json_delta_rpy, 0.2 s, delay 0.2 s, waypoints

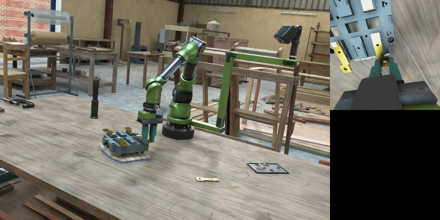R 396 84 86, 0 0 -100, -91 41 0, 23. Camera 1481 820 532, -83 -51 -23, -54 83 10

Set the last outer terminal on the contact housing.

{"arm": {"position": {"x": -0.1, "y": 0.2, "z": -1.6}, "rotation": {"roll": 0.1, "pitch": -0.5, "yaw": 0.0}, "grip": 0.36}}
